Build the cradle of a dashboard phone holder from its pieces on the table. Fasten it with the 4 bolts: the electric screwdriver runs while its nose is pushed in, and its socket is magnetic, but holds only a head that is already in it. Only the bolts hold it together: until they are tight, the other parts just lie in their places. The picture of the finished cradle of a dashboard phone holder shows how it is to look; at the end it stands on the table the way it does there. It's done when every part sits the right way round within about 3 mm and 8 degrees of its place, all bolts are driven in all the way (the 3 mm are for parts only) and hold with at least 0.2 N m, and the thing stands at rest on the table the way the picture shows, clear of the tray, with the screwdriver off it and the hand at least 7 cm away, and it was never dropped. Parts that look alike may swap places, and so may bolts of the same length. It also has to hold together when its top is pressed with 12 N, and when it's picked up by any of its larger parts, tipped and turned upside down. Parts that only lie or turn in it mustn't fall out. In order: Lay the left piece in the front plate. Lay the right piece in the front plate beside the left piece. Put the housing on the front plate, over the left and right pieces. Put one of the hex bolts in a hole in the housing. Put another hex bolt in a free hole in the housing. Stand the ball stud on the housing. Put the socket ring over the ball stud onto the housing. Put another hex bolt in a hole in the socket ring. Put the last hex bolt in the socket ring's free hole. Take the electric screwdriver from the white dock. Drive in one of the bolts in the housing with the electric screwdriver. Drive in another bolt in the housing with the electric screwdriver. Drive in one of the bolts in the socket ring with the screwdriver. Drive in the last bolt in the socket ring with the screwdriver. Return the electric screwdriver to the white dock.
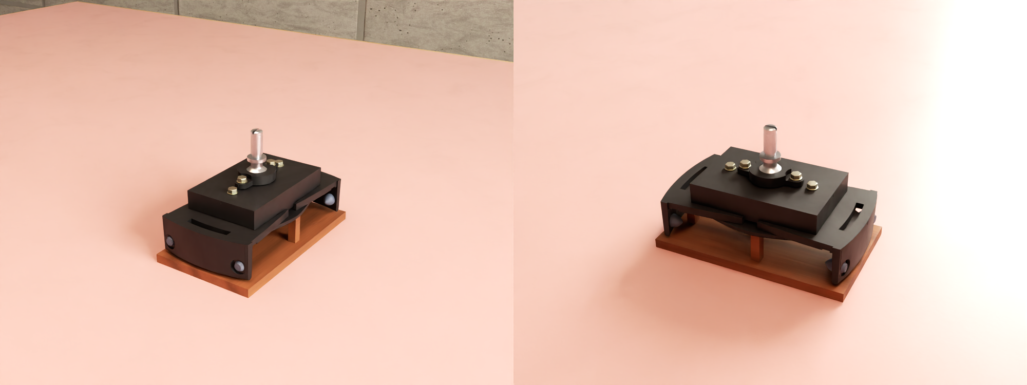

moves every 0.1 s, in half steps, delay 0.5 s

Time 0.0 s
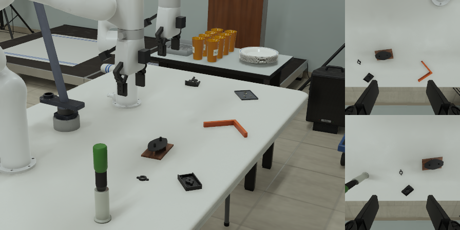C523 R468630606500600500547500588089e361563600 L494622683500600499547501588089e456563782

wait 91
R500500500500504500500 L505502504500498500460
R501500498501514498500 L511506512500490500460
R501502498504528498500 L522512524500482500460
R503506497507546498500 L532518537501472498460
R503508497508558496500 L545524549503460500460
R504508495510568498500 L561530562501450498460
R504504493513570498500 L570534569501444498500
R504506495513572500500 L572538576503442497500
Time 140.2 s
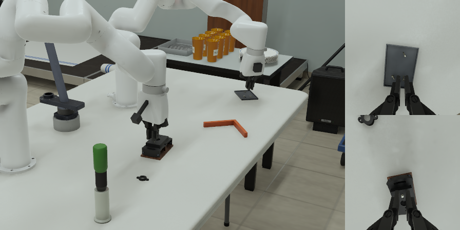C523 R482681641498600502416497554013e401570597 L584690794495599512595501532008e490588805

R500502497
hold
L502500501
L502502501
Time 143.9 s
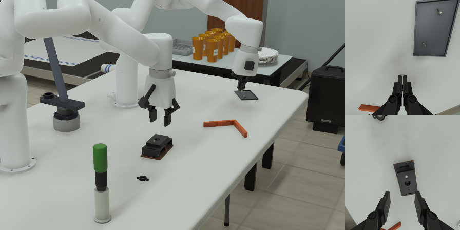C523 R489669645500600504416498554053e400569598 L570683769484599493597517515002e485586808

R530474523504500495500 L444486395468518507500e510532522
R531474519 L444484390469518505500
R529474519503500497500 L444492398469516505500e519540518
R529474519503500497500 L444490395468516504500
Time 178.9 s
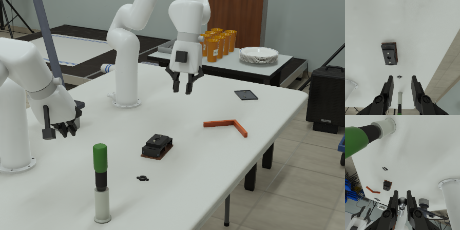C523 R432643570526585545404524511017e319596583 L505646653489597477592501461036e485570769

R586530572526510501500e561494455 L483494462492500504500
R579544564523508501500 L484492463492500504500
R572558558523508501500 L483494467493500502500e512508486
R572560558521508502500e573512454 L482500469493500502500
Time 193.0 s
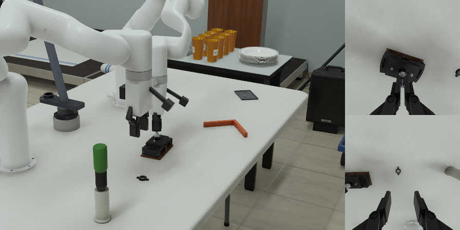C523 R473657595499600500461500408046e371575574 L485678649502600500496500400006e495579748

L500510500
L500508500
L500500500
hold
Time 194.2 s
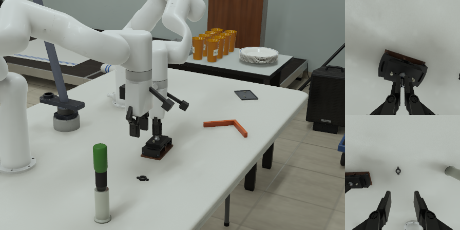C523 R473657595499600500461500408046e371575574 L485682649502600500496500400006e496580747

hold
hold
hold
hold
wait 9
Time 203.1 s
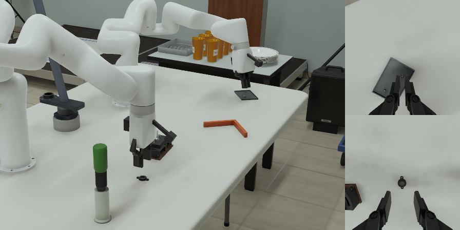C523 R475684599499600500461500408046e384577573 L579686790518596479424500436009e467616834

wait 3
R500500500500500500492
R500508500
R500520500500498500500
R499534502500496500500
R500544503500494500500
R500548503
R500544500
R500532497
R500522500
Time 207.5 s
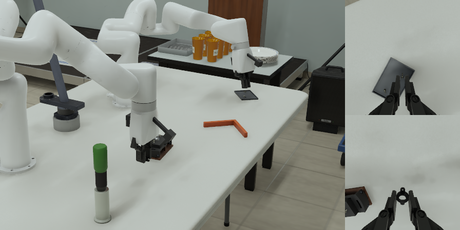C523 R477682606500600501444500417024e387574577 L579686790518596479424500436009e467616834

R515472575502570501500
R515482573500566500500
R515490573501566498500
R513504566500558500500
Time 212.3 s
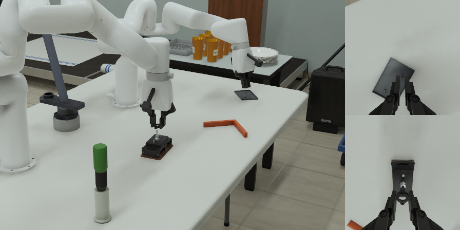C523 R486675650501600501406500535024e401568603 L579686790518596479424500436009e467616834

R499516502
hold
hold
hold
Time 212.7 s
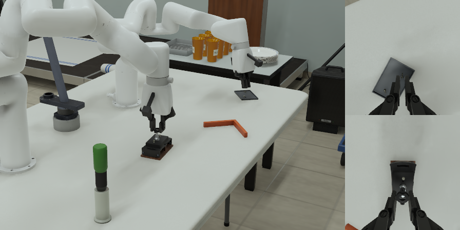C523 R486680649500600501406500535024e404569602 L579686790518596479424500436009e467616834

hold
R500502500
R501506498498500499500
R501510498
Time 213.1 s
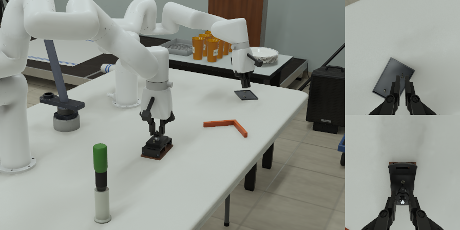C523 R485682649501600501406500534024e405570602 L579686790518596479424500436009e467616834

R502512501
R502512501
R502510501
R500510500
R499510502
R498508499
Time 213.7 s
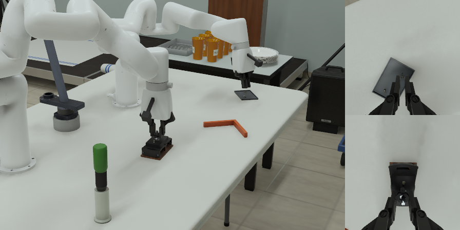C523 R486683649501600501406501534024e406570602 L579686790518596479424500436009e467616834

hold
hold
hold
R500500500
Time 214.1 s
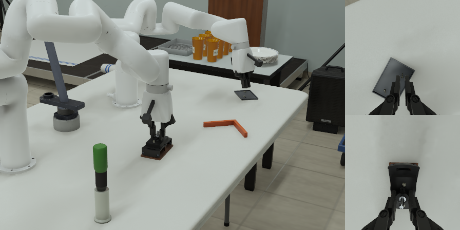C523 R486685649501600501406501534024e407571601 L579686790518596479424500436009e467616834

hold
hold
hold
hold
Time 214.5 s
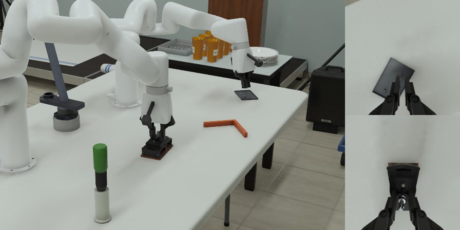C523 R486686649501600501406501534024e408572601 L579686790518596479424500436009e467616834

hold
hold
hold
hold
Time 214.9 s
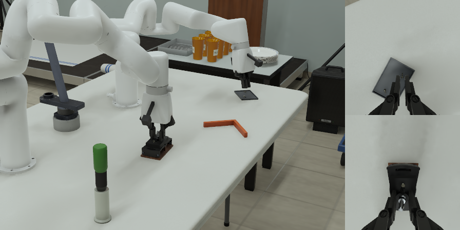C523 R486686649501600501406501534024e408572601 L579686790518596479424500436009e467616834

hold
hold
hold
hold
hold
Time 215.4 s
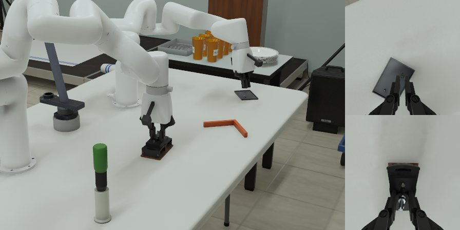C523 R486686649501600501406501534024e408572601 L579686790518596479424500436009e467616834

hold
hold
hold
hold
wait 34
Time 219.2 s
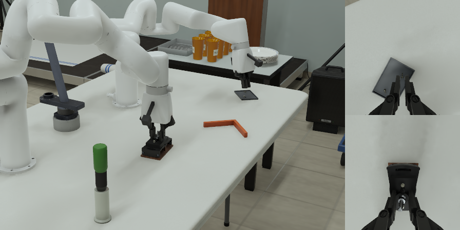C523 R486686649501600501406501534024e408572601 L579686790518596479424500436009e467616834

R500500500500500500514
R500500500500500500510
hold
hold
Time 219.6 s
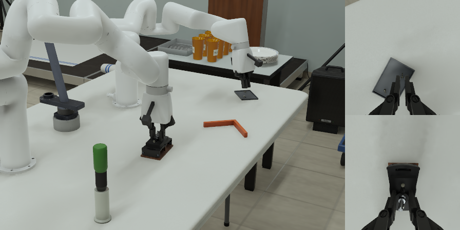C523 R486686649501600501406501534024e408572601 L579686790518596479424500436009e467616834

R500492500 L501506498
R500480500 L505514494
R503462500 L506528490
R503450500 L508536491
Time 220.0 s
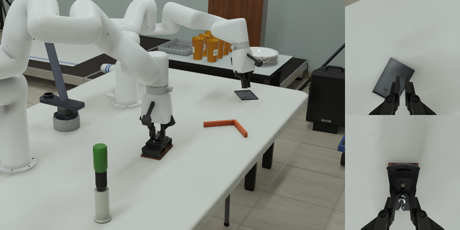C523 R486686649501600501406501534034e408572601 L579686790518596479424500436009e467616834

R501450498 L507538495500498500500
R500460500 L504534495
R500476500 L501522498
R503488500 L500512500
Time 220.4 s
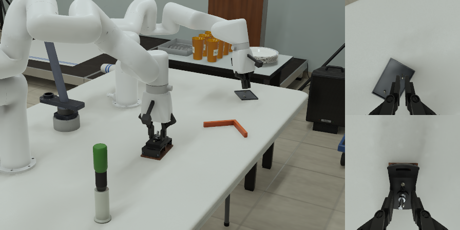C523 R486683649501600501406501535034e405570602 L580688789518596479423500436009e469617834

hold
hold
hold
R500500500
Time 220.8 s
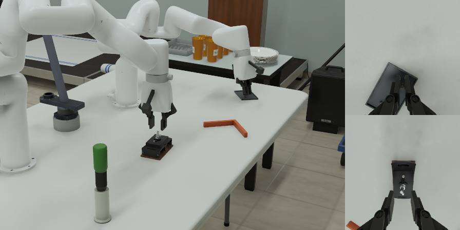C523 R486675649501600501406501534034e401568603 L581694788518596479424500435009e471618834

L500500500
L501502498
hold
L498504499
hold
L500504500
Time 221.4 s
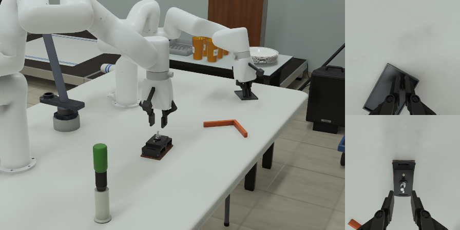C523 R486674649501600501406501534034e401568603 L581696788518596479424500435009e471619834

hold
L500502500500500500491
hold
hold
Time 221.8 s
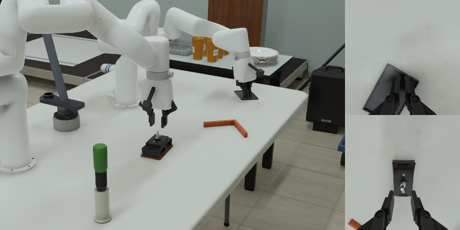C523 R486674649501600501406501534034e401568603 L581696788518596479424500435009e471619834

hold
hold
L500504500
hold
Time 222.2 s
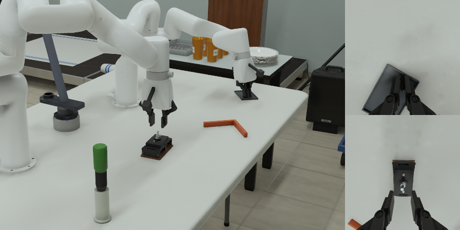C523 R486674649501600501406501534034e401568603 L581696788518596479424500435007e471619834

L500502500
hold
hold
hold
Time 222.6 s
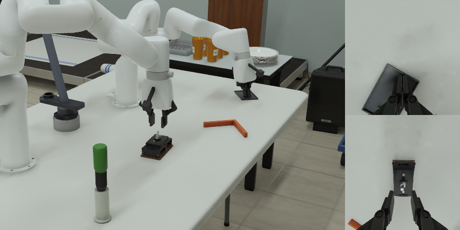C523 R486674649501600501406501534034e401568603 L581696788518596479424500435002e471619834

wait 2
Le511442481
R500500500500500500520
R502496501 L498490499
R505494504500502500500 L497476503
R507492504 L496448492499498502500
R506494502500502500500 L490436478496494505500
R507492501500502500500 L478448458491486511500
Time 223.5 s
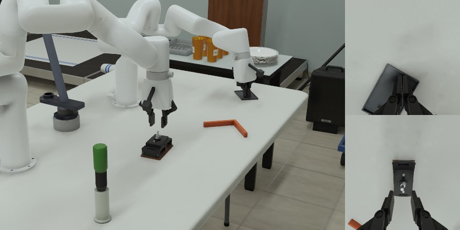C523 R486674649501600501406501534034e401568603 L581696787518596479424500435002e473612831

R507490504500502500500 L465472439487476518500
R512490505500504500500 L460488427483472523500
R512488507 L462490424483472523500
R516484509500504500500 L459494424484470526500e508498496
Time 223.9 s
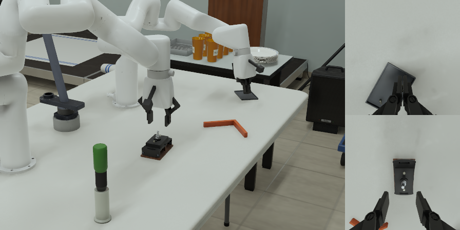C523 R487672650501600501407501536054e401568603 L580688786517596478425498434002e470608831

R518482507500504500500 L459492421487472525500
R520482507500506500500 L457490424487470525500
R519482508500506500500 L457490424487472525500
R521482510500506500500 L458490426488472527500
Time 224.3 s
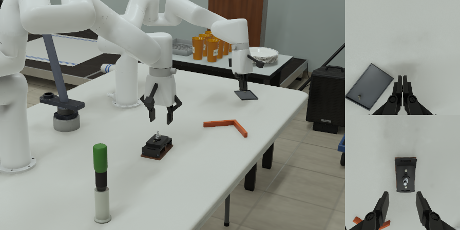C523 R489670651501600501407501537054e402568603 L572684772508595471440481422002e471604829

R521482510499504502500 L458490420487472528500
R522480508499506502500 L456490421490472528500e514498493
R524476509500506500500 L457492427490472528500
R525478511500506500500 L457492424491474529500
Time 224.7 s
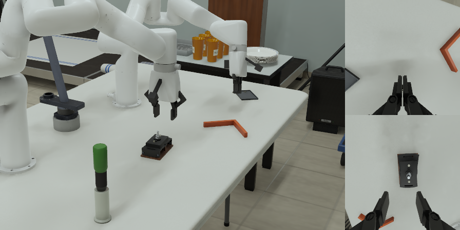C523 R493666652501600501409501541054e404569603 L564682757499593463462465414002e472603828

R525480511500506500500 L457492427491474529500
R525478511500506500500 L455492423493474530500
R525476511500506500500 L457492427493474530500
R524480509500506500500 L458490423493476530500e525504489
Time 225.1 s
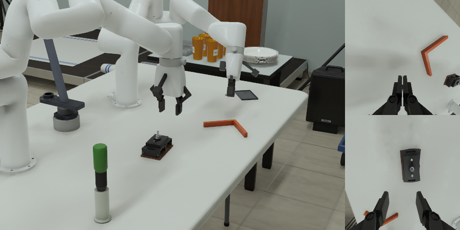C523 R497662654501600501410500544054e408571604 L555680740489588455488453412002e475602826

R522486508500504500500 L458490426494476532500
R519490508500504500500e521516497 L458490420496476533500
R518492507500504500500 L461492422496476533500
R519490508500506500500e526524488 L456492421496478533500
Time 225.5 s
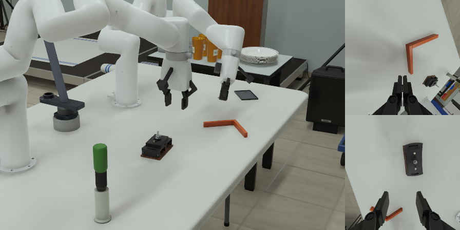C523 R503658657501600501412500548054e412573605 L546678725479582447515449415002e479600823

R521490510500506500500e530528483 L458492423496478533500
R515498507e527528483 L458492423497478534500
R513502503500502500500 L457492424499480536500
R506512502e514514493 L456490421499480536500e538512474
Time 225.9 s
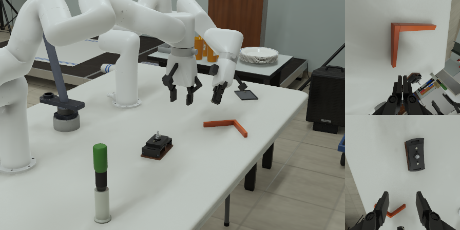C523 R506656658500600501414500551054e414575605 L539676711472576441537453420002e484600820

R503518503500502500500 L458488423500480534500
R502522501 L457488424500482537500
R502520501 L459486424500482537500
R500518500 L464490428502484535500e537520468
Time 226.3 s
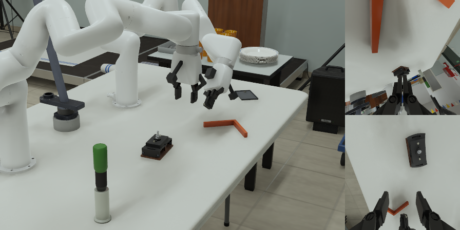C523 R510654659500600501415500553054e420580602 L530675695464567435560463429002e491601816

R499516502 L464490433501486533500
R500516500e507508495 L470492449501488524500
R501514498 L478496464501492517500
R501512498 L488500480501496508500
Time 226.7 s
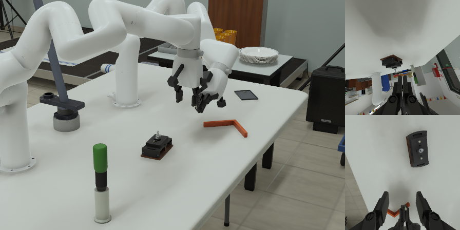C523 R511658660500600501416499554054e422582601 L521672677456555430577484438002e501603808

R502508501
R499512502 L502500501
R500512500
L500498500500500500500
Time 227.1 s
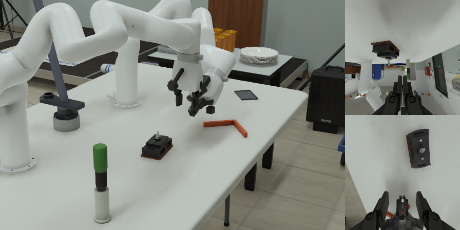C523 R511662660500600501416499554054e423584600 L515671666452548427583499445002e506607802

hold
L500500500
hold
hold
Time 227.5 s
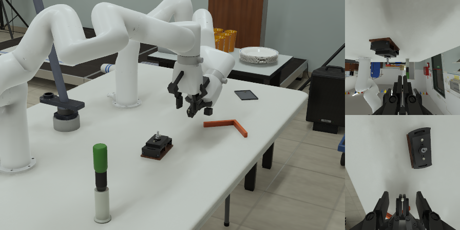C523 R511663660500600501416500554054e424584600 L514670665451547426584500445002e507607802

hold
hold
hold
hold
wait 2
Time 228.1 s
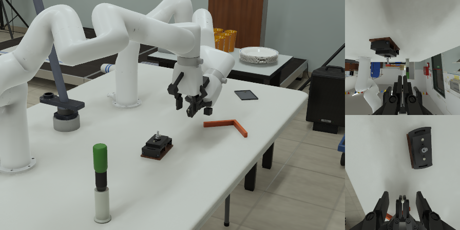C523 R511664660500600501416500554054e424584600 L514670665452547426584501445002e507607802

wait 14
R500500500500500500460
hold
hold
hold
hold
hold
hold
hold
hold
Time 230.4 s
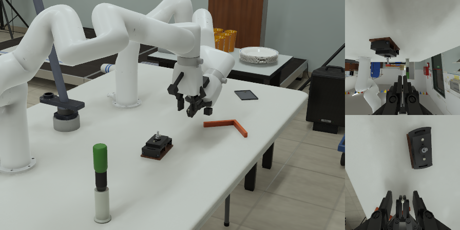C523 R511664660500600501416500554032e424584600 L514670665452547426584501445002e507607802

hold
R500500500500500500486
hold
hold
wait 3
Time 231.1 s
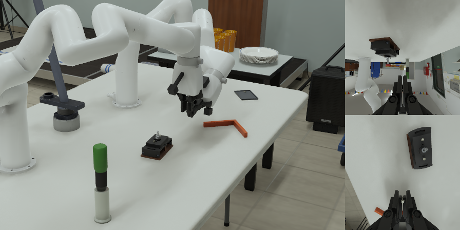C523 R511664660500600501416500554014e424584600 L514670665452547426584500445002e507607802

hold
hold
hold
hold
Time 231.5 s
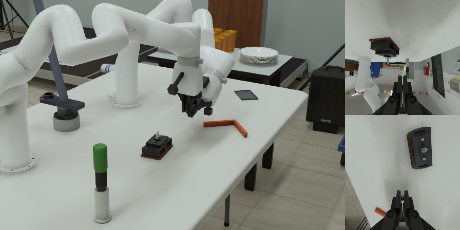C523 R511664660500600501416500554006e424584600 L514670665452547426584500445002e507607802

hold
hold
hold
L500500500500500500524
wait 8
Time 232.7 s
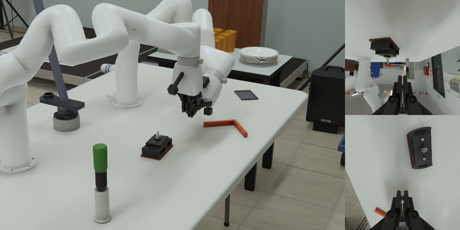C523 R511664660500600501416500554006e424584600 L514670665452547426584500445002e507607802

hold
hold
hold
hold
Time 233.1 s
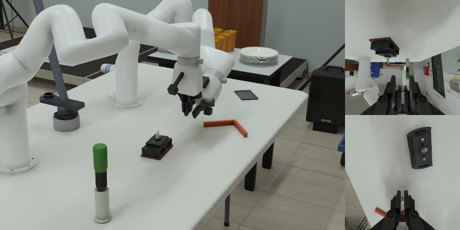C523 R511664660500600501416500554006e424584600 L514670665452547426584500445030e507607802

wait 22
R497494500 L503496505
R493486496 L510490516
R481486489 L520482530
R461500478499498502500 L528476544502500501500
R442516467500496503500 L535476558506498502480
R431526458500496503500e447474461 L540488573516496506500e460470529
R425532450500496503500 L540500583528494508500
